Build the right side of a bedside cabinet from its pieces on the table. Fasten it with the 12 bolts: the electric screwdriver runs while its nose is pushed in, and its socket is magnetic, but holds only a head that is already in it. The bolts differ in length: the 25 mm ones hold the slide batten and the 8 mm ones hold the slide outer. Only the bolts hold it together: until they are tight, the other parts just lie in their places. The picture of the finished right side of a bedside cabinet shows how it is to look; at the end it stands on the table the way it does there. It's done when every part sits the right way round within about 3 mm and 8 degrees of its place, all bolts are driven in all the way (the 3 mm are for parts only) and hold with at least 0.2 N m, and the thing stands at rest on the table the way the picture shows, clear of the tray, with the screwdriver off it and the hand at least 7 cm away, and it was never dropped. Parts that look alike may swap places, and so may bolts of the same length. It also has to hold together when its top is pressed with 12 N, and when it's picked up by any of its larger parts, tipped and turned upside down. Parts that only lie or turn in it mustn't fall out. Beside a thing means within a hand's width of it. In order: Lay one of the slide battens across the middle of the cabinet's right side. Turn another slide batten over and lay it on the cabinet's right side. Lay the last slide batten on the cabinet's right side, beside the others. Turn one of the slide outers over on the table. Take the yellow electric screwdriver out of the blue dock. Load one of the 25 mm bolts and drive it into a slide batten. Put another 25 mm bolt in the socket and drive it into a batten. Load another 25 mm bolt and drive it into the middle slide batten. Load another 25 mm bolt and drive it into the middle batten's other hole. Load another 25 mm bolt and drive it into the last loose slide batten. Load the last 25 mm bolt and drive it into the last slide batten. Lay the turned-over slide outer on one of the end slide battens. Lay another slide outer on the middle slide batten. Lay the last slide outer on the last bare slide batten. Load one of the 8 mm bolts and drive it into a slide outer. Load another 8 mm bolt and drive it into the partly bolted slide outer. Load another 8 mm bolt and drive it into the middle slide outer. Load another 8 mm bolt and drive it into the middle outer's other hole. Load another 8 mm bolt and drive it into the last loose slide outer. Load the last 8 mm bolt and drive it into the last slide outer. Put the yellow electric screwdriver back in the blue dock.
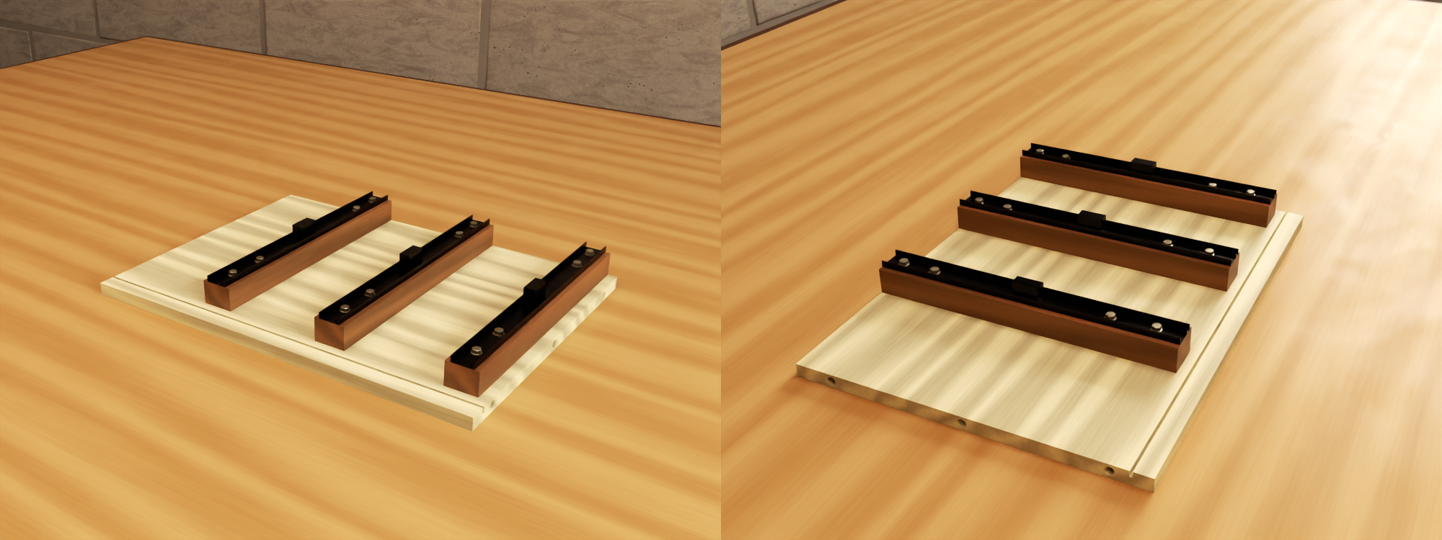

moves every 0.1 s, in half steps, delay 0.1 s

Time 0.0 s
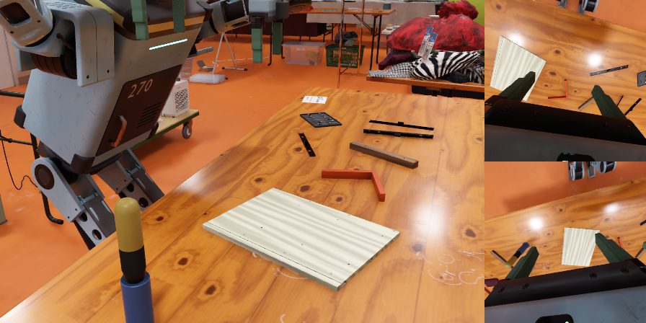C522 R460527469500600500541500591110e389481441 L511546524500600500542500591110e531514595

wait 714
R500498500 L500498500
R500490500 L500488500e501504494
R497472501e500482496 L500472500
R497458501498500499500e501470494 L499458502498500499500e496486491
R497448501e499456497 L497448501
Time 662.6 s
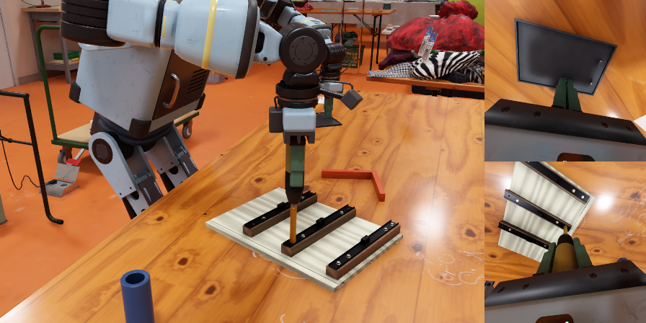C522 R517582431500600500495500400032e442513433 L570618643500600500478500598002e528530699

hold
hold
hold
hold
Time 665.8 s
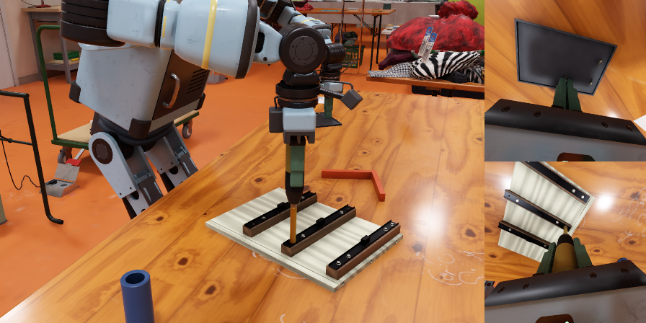C522 R517582431500600500495500400032e442513433 L570618643500600500478500598002e528530699

R498504499 L501474498
R498498499 L502460485497494501500
R498494499 L502458466495488501500
R504498505495500504500 L506468440492478505500
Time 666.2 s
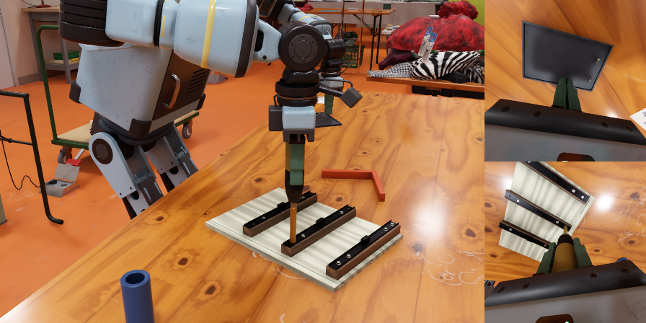C522 R517581431501600500495500400032e441513433 L570613642500600499476501597002e527528699

R512498514488500512500 L511480413487466506500
R520500521480500521500 L513490398484460507500
R526502527477500523500e579486520 L513492393484458507500
R527506528476500525500 L512492395484458507500
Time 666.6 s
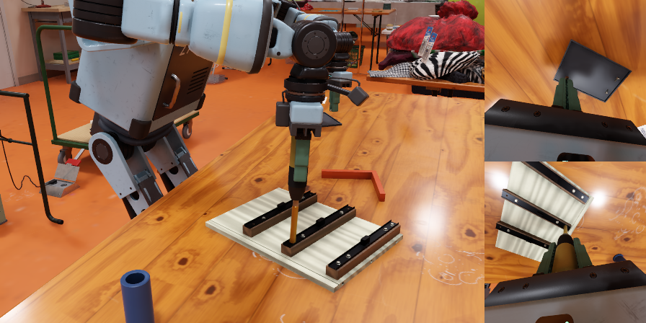C522 R520581433492599491496491400032e448512434 L572608625497599490455507589002e533535694

R527508528476500525500 L512490395484458507500
R522502522479500520500 L513488393484458507500
R514490515487500513500 L514486392485458510500
R508470510 L512484391484460511500
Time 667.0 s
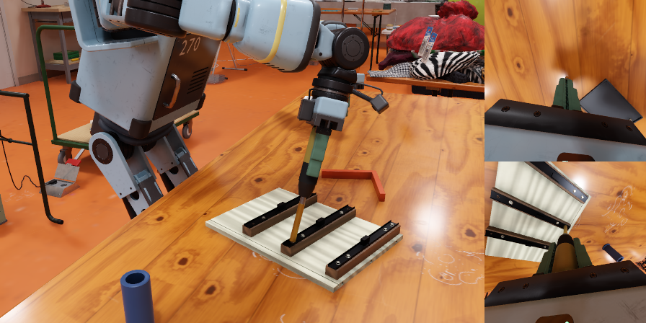C522 R525583439474593473499472404032e466511441 L575605602496597478429513569002e540546682

R506452506 L512484391483460513500
R518452528511494497500 L510488394485460514500
R539468559526486495500 L509490396485460514500
R557480579537482492500 L511490397485460514500
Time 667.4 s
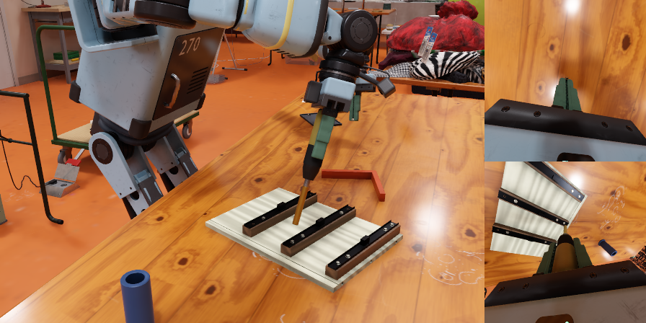C522 R528575442474593474501474404032e468507442 L578602578495594465410511542002e547554666

R566486589543480491500e538504523 L514488399485462517500e517520429
R567490594546480490500 L513488412487468513500
R566490596545480487500 L509492431489474510500
R566488596544480485500 L505496454491482506500
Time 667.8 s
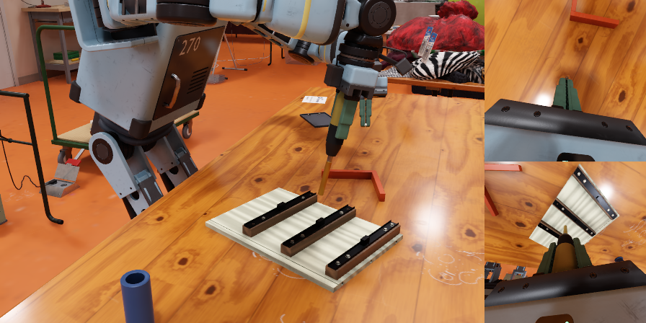C522 R543571463482598505516508402032e478510448 L580599555496589454401502513002e550560648

R569484595543480484500 L503496472495488504500
R569484595542480481500 L501498487
R568484597543482479500
R564484595541482478500
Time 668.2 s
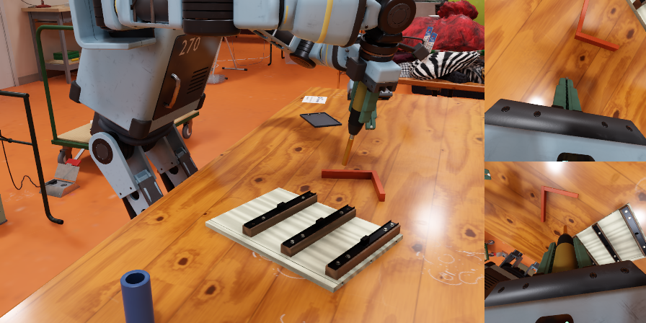C522 R558568484492594534534535412032e487516455 L581599549497587451400500505002e551561645

R564484595541482475500
R563484592541484475500
R563486589539484474500
R552498580531488479500
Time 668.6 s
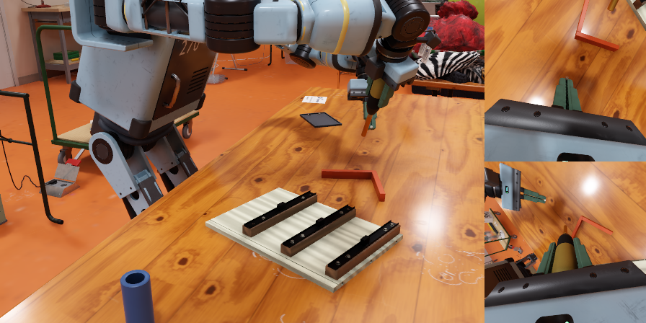C522 R570565502500582558550550429032e493521462 L581599549497587451400500505002e551561645

R536512568520492486500
R519520549511496493500
R508518528
R500512512
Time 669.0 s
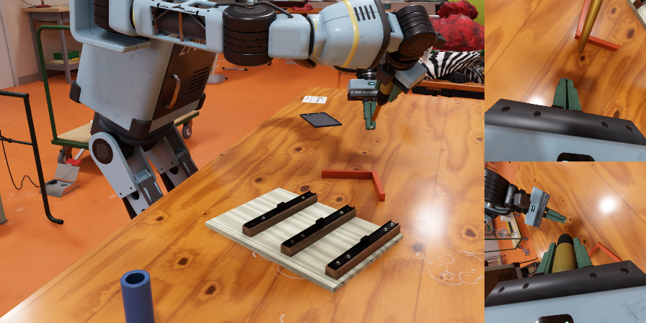C522 R579567517504571571560555442032e500527471 L581599549497587451400500505002e551561645

hold
hold
hold
hold
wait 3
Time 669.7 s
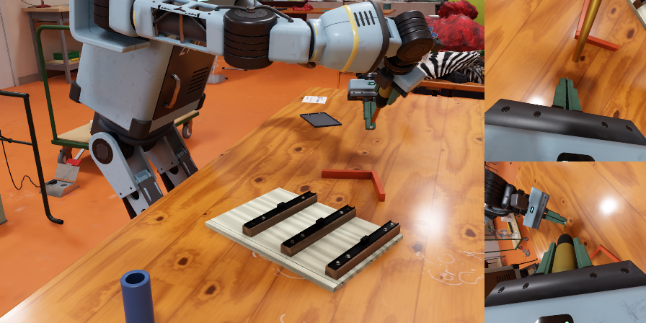C522 R579568518504571571560555442032e500528472 L581599549497587451400500505002e551561646

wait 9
R501502505
R503510511
R505516519
R505516522
R505514519
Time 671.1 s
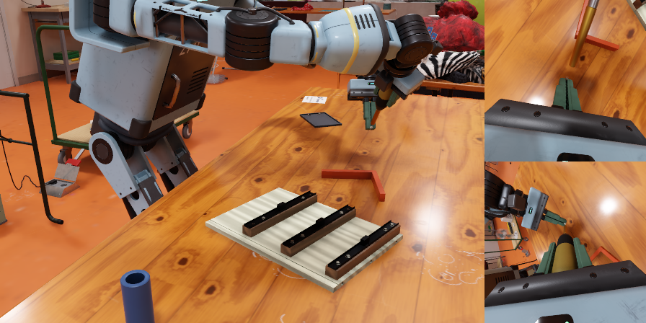C522 R579571521504571571560555442032e500529473 L581599549497587451400500505002e551561646

R503512514 L500500500
R501508510 L500498500
R500504507
R500502504
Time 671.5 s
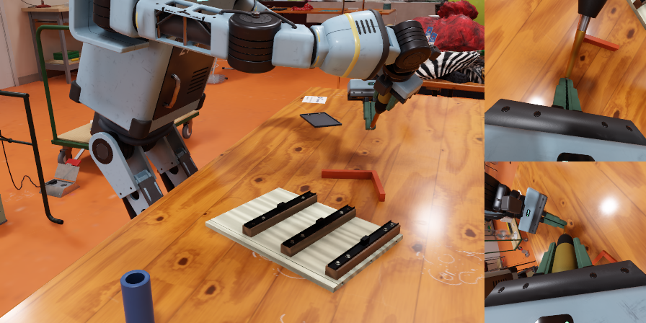C522 R580574524504571571560555442032e501531475 L581599549497587451400500505002e551561645

R500500504
R501498503
R503498502
R503500499
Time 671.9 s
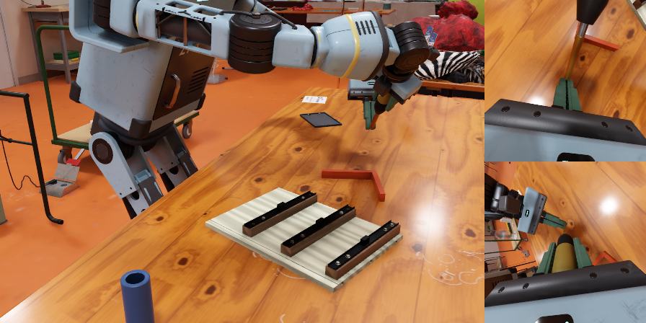C522 R580574525504571570560555442032e502531476 L581598549497587451400500505001e551560646

R501502498
R498502496
R497500498e496494491
R496498500
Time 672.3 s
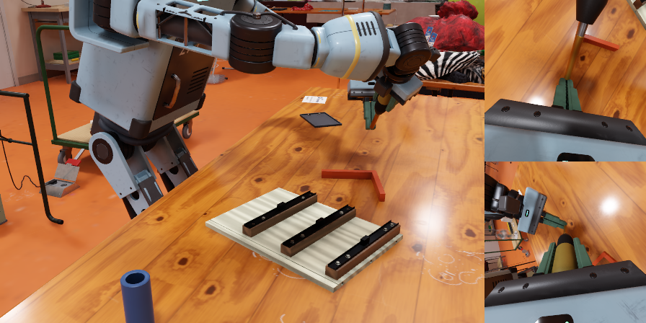C522 R580574525504570571560555442032e501531476 L581599549497587451400500505001e551561645

R496496502
R498498503
R502496504
R503498502500504507500
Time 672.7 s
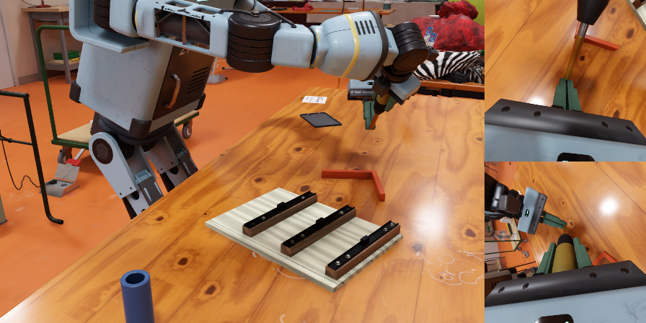C522 R580574525505571571560554441032e501530475 L581599549497587451400500505002e551560646

R502500501502514515500
R500502500502526524500
R500500500502532532500
R500500500503534534500
